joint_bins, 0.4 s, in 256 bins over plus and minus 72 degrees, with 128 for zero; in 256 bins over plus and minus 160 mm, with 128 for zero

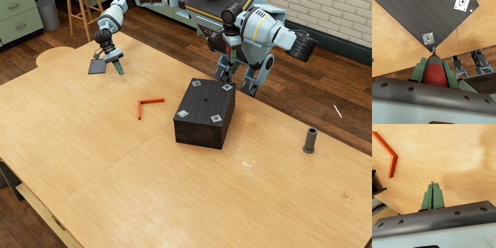R joints 120 62 -104 90 -60 63 5, 532 -309 68, 1 51 -86, 21 -84 -50, 2. L joints 143 64 -78 139 -59 103 50, 306 252 276, 0 1 -100, -50 -87 -1, 36. Torso joints 360. Base. Camera 1449 1183 1210, -50 -55 -67, -70 71 -6

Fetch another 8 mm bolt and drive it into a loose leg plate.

113 120 140 134 139 112 93 0 128 128 128 128 128 128 128 2 128 128 128 128
